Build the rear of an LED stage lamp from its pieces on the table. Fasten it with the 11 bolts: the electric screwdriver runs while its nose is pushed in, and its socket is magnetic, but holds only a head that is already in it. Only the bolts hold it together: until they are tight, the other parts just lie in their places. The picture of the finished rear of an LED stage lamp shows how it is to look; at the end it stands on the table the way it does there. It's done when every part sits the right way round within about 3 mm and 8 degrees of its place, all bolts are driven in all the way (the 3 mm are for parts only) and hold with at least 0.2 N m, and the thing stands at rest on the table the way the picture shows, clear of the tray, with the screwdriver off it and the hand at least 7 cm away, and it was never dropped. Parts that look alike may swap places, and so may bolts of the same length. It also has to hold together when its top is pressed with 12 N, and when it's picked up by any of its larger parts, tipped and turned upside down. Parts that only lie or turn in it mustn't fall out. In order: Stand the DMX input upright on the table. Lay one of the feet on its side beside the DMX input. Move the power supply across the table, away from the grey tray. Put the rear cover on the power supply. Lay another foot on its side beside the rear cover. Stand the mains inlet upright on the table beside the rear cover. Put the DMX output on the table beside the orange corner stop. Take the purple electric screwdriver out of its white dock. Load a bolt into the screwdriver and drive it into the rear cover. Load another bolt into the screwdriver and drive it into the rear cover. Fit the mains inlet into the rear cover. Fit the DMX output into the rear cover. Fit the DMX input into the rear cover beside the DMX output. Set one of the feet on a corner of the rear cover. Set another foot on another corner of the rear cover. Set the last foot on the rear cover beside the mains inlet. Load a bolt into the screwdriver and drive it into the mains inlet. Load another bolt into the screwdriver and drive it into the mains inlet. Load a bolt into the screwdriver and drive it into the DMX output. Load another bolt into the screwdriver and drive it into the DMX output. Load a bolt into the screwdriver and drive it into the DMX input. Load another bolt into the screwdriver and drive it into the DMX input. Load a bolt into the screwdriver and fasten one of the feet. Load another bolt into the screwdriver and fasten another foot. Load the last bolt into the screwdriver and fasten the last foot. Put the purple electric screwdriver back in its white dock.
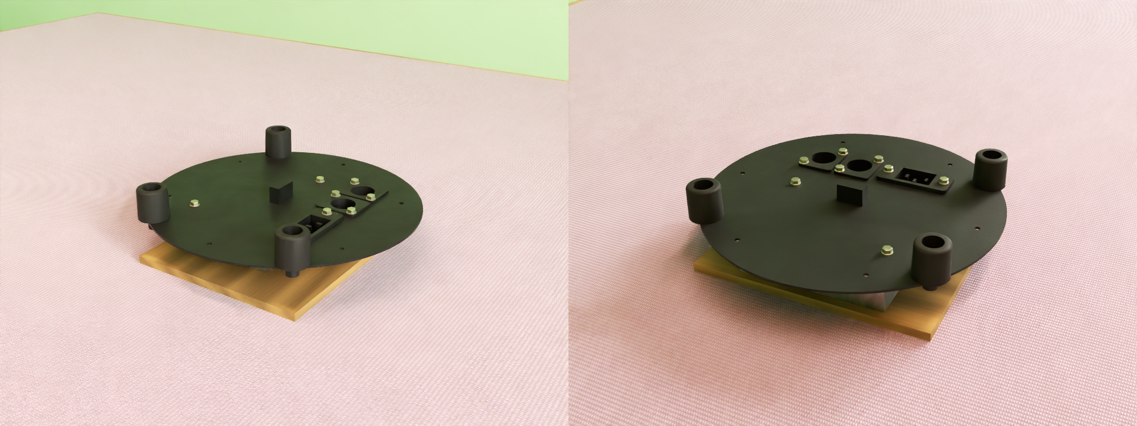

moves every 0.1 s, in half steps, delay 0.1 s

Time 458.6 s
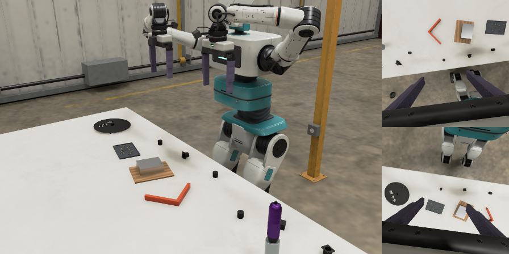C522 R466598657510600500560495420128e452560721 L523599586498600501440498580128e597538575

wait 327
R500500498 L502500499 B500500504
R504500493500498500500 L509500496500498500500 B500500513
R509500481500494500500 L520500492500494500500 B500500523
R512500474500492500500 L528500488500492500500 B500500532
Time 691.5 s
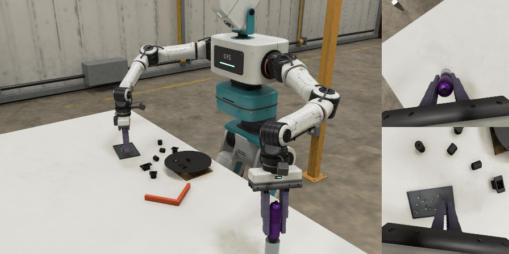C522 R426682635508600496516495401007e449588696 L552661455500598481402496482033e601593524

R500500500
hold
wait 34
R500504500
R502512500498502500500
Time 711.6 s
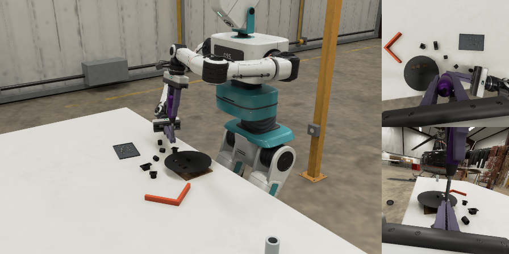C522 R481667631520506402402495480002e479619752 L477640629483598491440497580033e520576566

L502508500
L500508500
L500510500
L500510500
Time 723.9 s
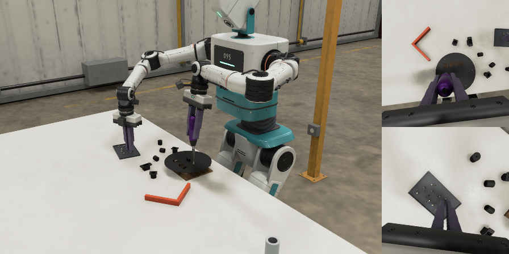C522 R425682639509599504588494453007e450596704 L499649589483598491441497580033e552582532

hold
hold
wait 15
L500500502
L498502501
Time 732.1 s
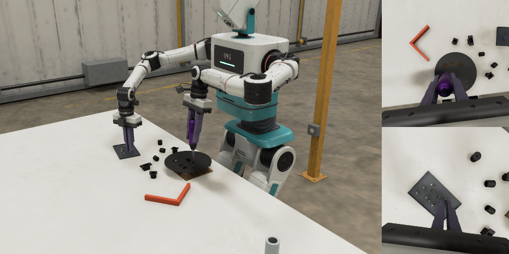C522 R426682639509599504588494453007e450596704 L499653589483598490440498580033e551584533

hold
hold
hold
hold
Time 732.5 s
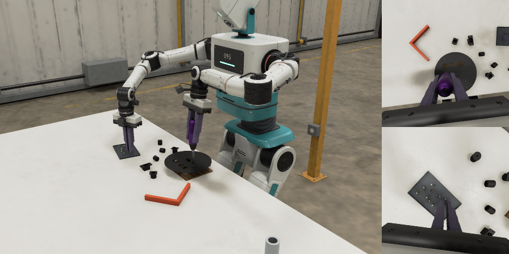C522 R426682639509599504588494453007e450596704 L499653589483598491440497580033e551584533

L502508500
hold
hold
hold
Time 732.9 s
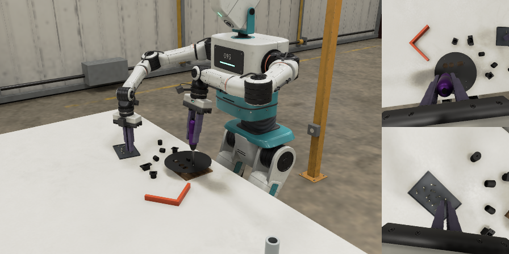C522 R426682639509599504588494453007e450596704 L499653589483598491440497580033e552584533

R498504500
R498512500500502502500
R498516500
R498516501
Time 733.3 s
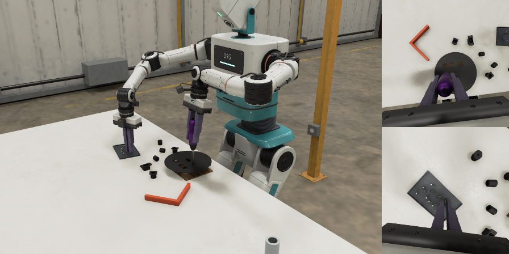C522 R425684639508600504588494452007e450597704 L499653589483598491440497580033e552584533

R500512502
R500506500
hold
R500502500500500500493
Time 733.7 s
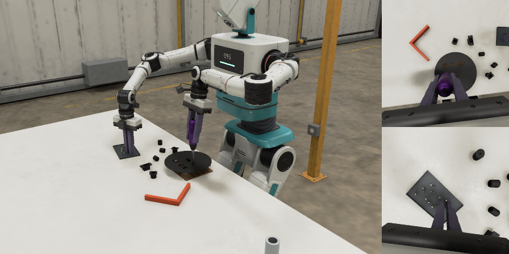C522 R425685639508600504588494452007e450598704 L499653589483598491440497580033e552585533

hold
hold
hold
hold
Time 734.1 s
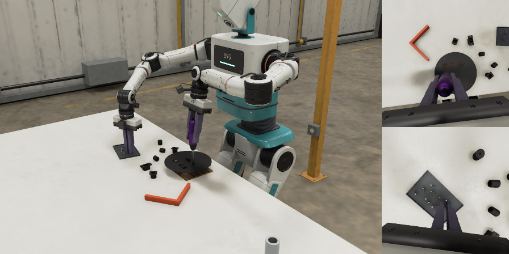C522 R425685639508600504588494452007e450598704 L499653589483598491440497580033e552585533

hold
hold
hold
hold
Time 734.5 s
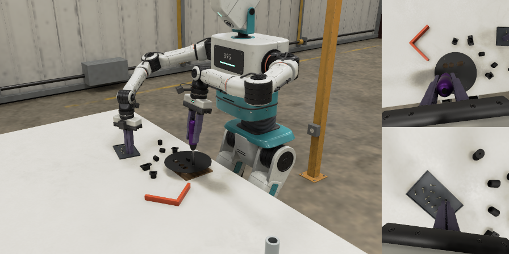C522 R425685639508600504588494452002e450598704 L499653589483598491440497580033e552585533

hold
hold
hold
hold
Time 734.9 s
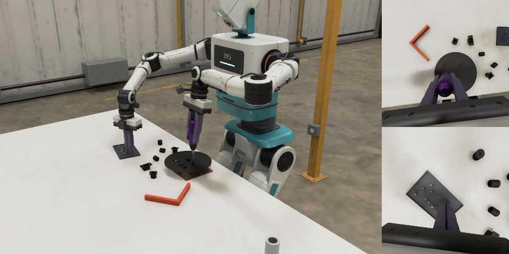C522 R425685639508600504588494452002e450598704 L499654589483598491440497580033e552585533

hold
hold
hold
hold
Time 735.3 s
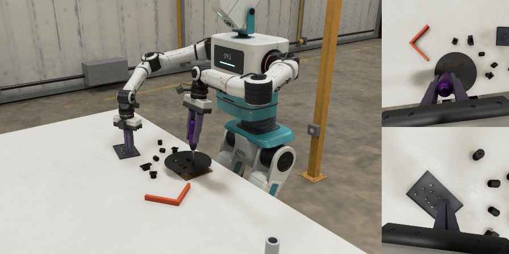C522 R425685639508600504588494452002e450598704 L499654589483598491440497580033e552585533

hold
hold
hold
hold
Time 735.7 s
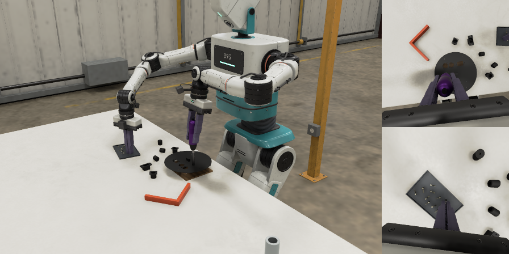C522 R425685639508600504588494452002e450598704 L499654589483598491440497580033e552585533

hold
hold
hold
hold
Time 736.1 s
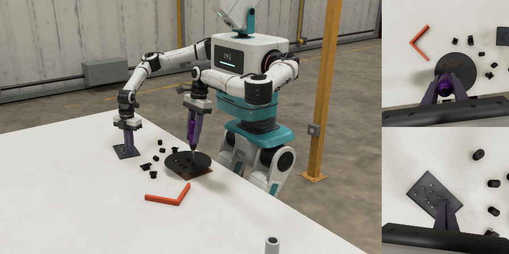C522 R425685639508600504588494452002e450598704 L499654589483598491440497580033e552585533

hold
hold
hold
hold
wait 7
